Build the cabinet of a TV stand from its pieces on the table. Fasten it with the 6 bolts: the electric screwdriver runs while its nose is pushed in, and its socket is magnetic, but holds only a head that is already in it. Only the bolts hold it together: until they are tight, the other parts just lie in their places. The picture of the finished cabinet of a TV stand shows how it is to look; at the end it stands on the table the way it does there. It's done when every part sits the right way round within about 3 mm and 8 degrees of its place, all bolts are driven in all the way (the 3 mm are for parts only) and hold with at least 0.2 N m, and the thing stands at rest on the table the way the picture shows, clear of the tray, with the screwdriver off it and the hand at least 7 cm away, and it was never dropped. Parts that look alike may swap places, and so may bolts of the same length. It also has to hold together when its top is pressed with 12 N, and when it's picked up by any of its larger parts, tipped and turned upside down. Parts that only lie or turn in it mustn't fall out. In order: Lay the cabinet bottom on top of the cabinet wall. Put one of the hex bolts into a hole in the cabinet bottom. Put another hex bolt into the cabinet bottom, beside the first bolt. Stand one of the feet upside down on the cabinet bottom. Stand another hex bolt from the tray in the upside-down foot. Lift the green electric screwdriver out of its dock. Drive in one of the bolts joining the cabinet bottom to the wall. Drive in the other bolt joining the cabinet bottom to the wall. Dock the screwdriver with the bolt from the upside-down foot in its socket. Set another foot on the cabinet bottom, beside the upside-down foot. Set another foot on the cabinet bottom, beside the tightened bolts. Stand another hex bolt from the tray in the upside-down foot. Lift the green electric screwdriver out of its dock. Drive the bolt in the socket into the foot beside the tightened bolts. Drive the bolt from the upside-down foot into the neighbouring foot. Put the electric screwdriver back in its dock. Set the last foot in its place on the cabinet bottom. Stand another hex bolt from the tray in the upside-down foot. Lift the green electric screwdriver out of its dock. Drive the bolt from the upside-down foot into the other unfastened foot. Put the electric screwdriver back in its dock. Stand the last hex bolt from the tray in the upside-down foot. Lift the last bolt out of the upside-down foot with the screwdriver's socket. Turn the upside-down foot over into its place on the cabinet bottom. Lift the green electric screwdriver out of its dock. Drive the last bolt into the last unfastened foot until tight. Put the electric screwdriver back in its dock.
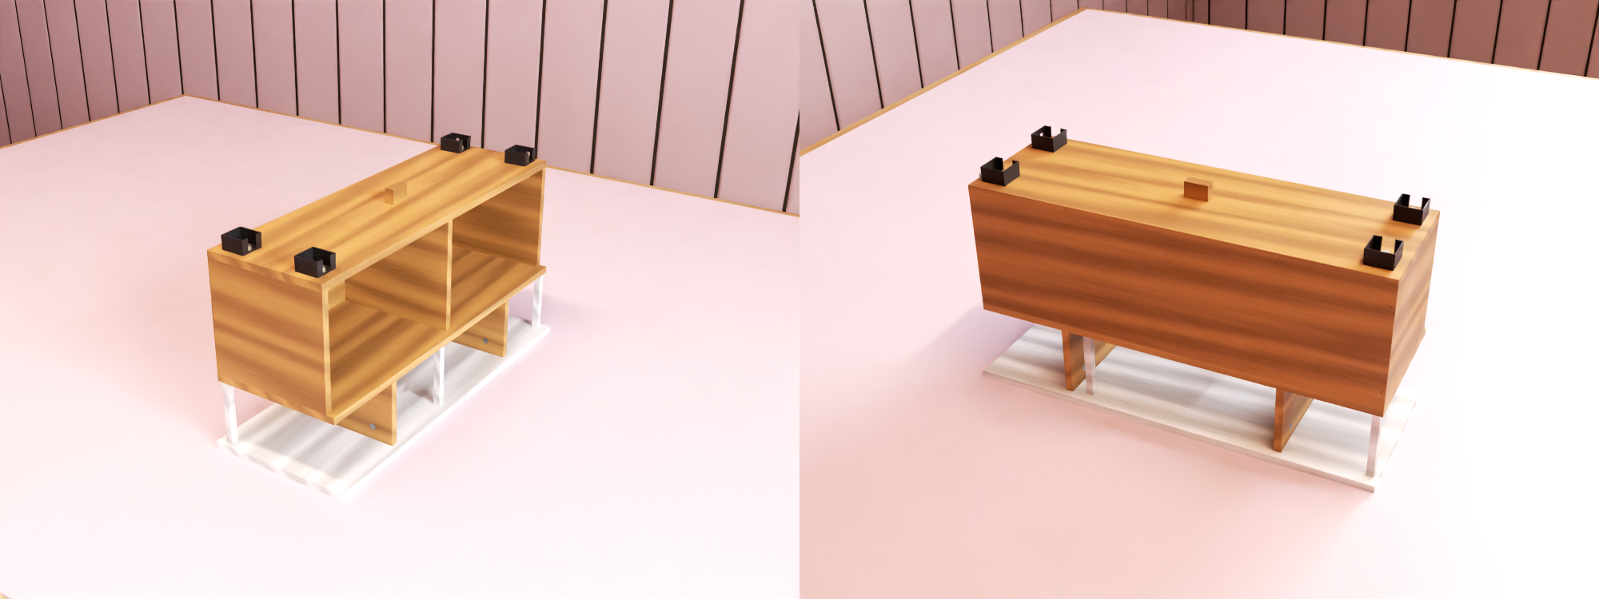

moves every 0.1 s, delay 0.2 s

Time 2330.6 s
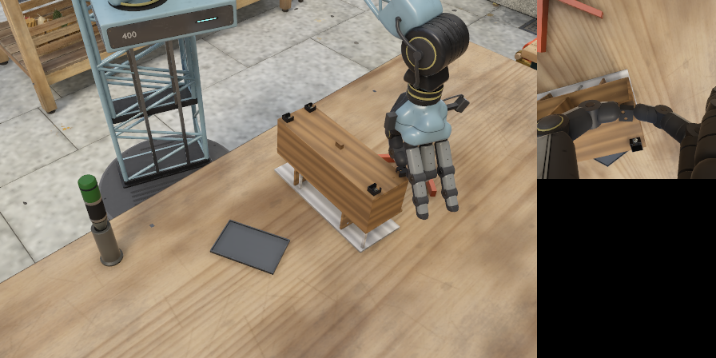C545 R570674432502600498530497405016t500480657i530617664m500519659r470616665e496551507

R493493499508495488500
R492496498510494486500r500500499
R492496499511494485500
R492497499512494484500
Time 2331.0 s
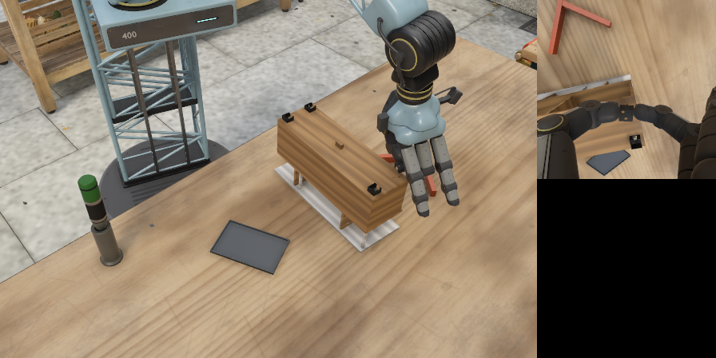C545 R568670432515599508536502407016t500480657i530617664m500519659r470615665e486548500

R491498499512494483500r500501500
R492499499512494483500
R493499499512494484500
R493499500512494484500
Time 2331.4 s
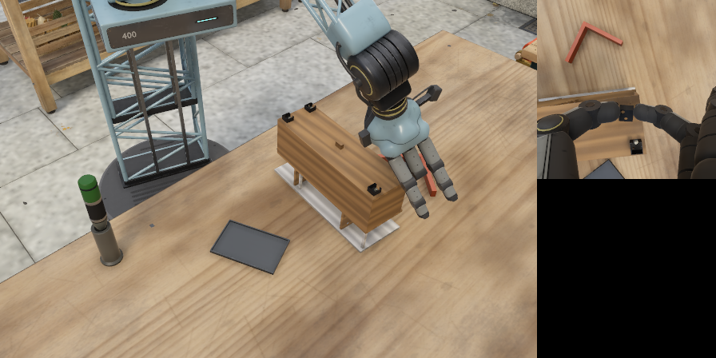C545 R566669432533592522544506411016t500480658i530617664m500519659r470616664e475548490

R492501499512494484500r500501499e471520468
R492501499513494483500
R492501499512494483500
R492501498512494483500r500499500
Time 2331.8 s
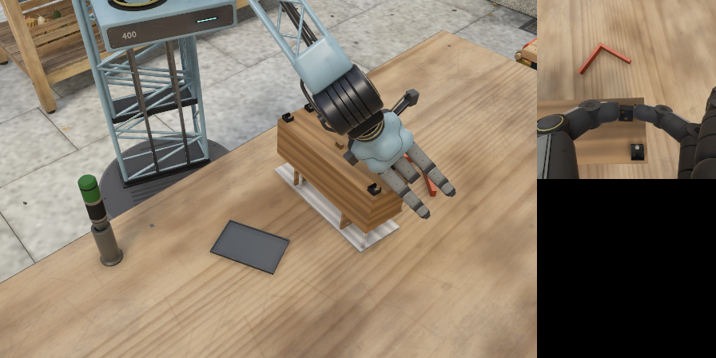C545 R563669433550576541555509417016t500480657i530617664m500519659r470616664e459556475

R492500498512494484500r500498501
R493502499512494484500
R493502500512494484500m500499500
R492502500513493484500
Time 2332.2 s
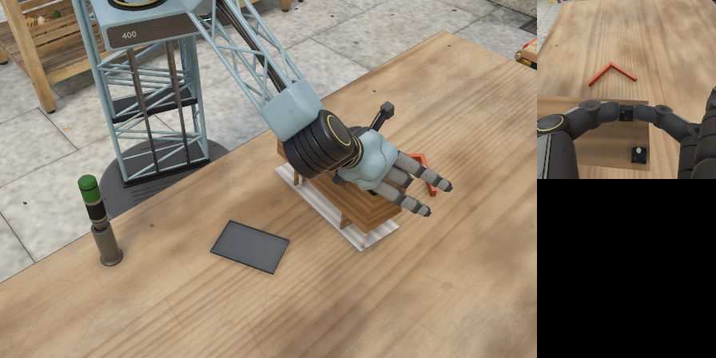C545 R560669433561556556564508423016t500480657i530617664m500519659r470615664e449568464

R493502499512493484500
R493504500512494484500
R494504501512494484500
R493504501512494484500
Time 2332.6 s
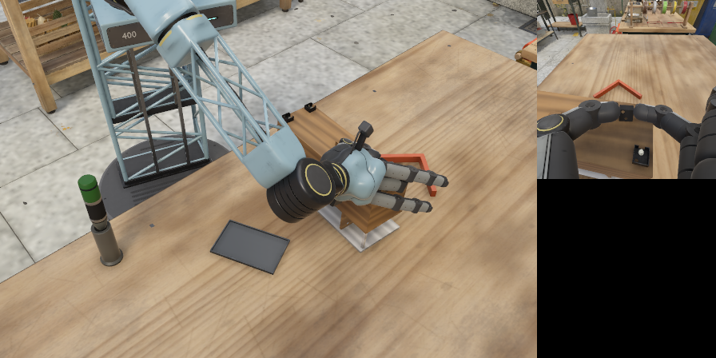C545 R558669433564533569572504431016t500480657i530617664m500519660r470615664e444585455

R494504500512494485500
R494506501510495487500
R495508501508496490500
R497509501505498494500
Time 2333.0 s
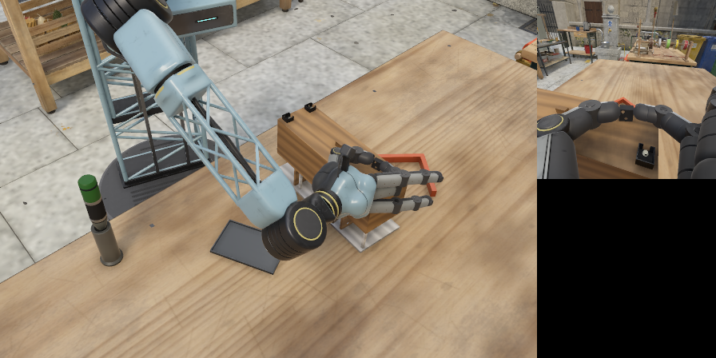C545 R555670433563509577578499437016t500480657i530617664m500519660r470615664e442603450

R498509500
R499505500501500499500
hold
hold
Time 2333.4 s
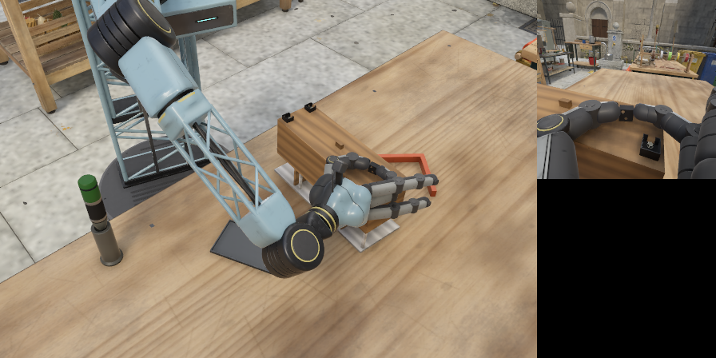C545 R554673434562503579579497438016t500480657i530617664m500519660r470615664e442610449

hold
hold
hold
hold
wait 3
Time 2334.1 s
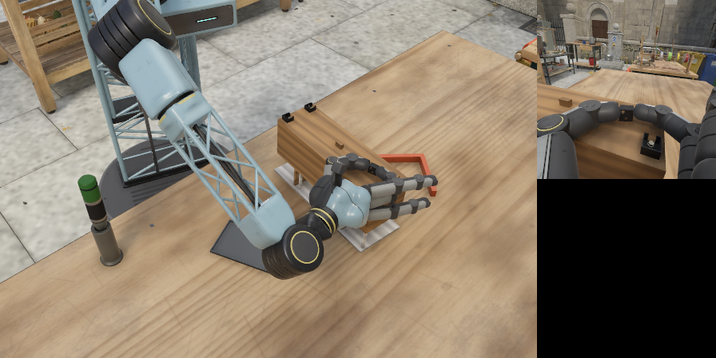C545 R554673434562502579579497438016t500480657i530617664m500519660r470615664e442610449

hold
hold
hold
hold
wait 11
